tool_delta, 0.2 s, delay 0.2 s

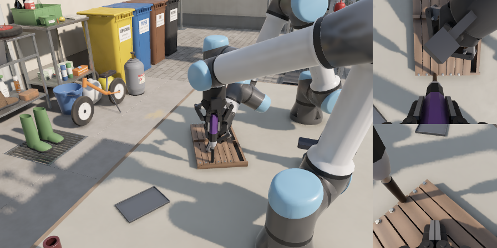R 84 642 1031, -42 77 -47, -75 -1 67, 0. L 85 508 955, 0 100 3, 100 -1 7, 27. Camera 1454, -1 47 88, 100 2 0

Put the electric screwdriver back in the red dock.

R488500514500497501500 L500500502499500500491
